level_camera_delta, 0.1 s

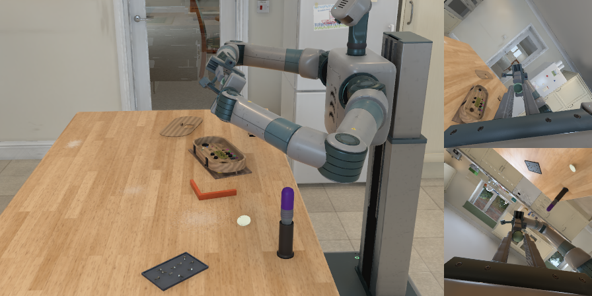R 11 412 1654, 3 0 -100, 86 50 2, 32. L 8 410 1616, -4 0 100, 50 -87 2, 22. Base. Camera 1562, 0 36 93, 100 1 0

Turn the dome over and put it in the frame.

R500500500500500500497 L499500507500500500500 B500500500
